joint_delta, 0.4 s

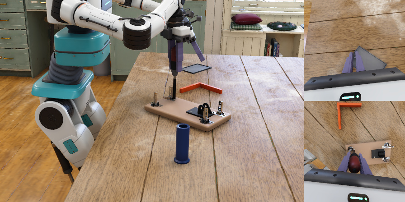R joints 77 32 -72 108 -99 101 33, 431 -104 161, 5 4 -100, 64 -77 0, 33. L joints 46 73 -60 93 -117 51 -152, 548 463 46, 50 2 -87, 6 -100 1, 11. Torso joints 340. Base. Camera 485 -1640 619, -9 93 -36, 100 10 1

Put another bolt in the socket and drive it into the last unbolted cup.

R498498499496496496498467 L500499500499500500500500 B500500500
